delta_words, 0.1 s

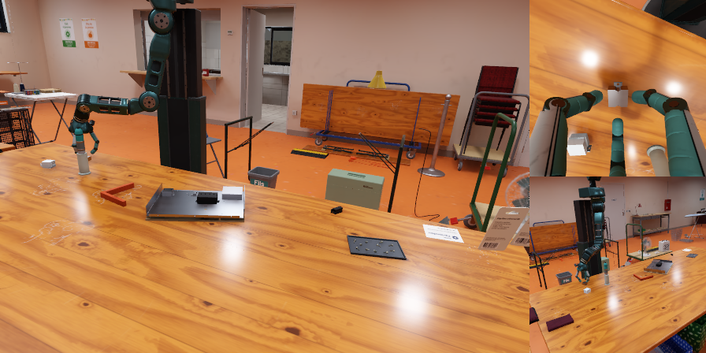R -830 450 1499, 0 100 0, 82 0 -57, 50, tips 0 -34 152, 28 16 152, -28 16 152. Base. Camera 494, 2 34 94, 100 -5 0

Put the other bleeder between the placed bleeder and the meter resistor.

R right 0 tipaway 0 open 6t500498501i503502501m497502501 B500500500
